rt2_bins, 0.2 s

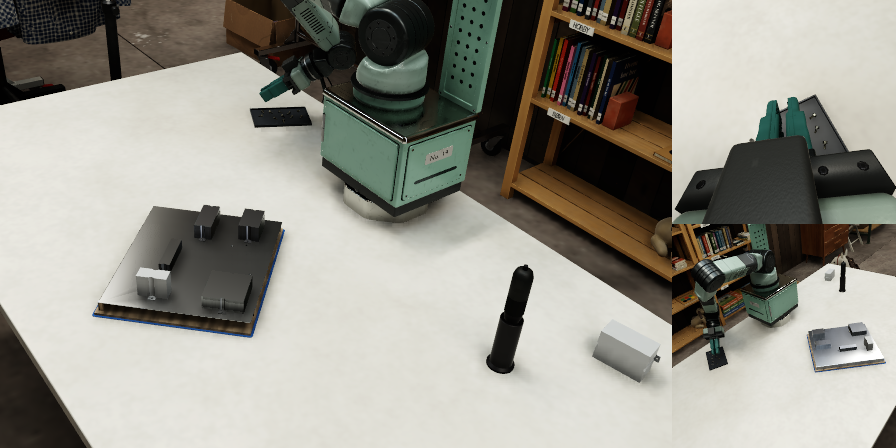R 19 -446 836, 59 -54 -60, -67 -74 0, 10. Camera 1040 1032 1687, -54 -62 -57, -78 62 7

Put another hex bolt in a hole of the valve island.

0 122 123 115 125 124 132 227
